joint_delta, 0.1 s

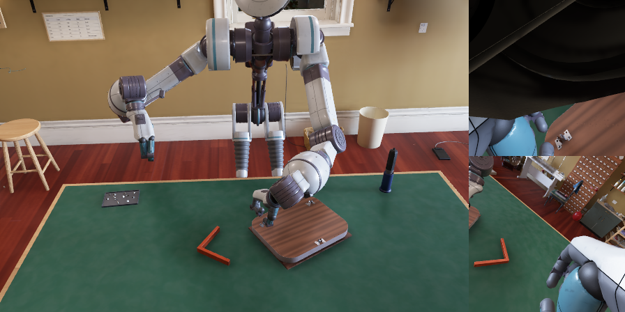R joints 35 57 10 122 62 -88 11, 604 -438 1053, 0 1 -100, 98 22 0, 9, tips 24 37 133, 26 79 135, 9 54 93. L joints 74 6 -41 62 77 -113 -111, 712 -47 836, -2 -15 -99, 89 44 -8, 8, tips 24 -38 133, 26 -78 136, 8 -54 93. Torso joints 476. Base. Camera 1793 -144 1795, -85 0 -53, 2 100 -3

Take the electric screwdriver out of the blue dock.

R500500500500500500500499t500500500i500500500m500500500 L500500500500500500500501t500500500m500500499 B500500500
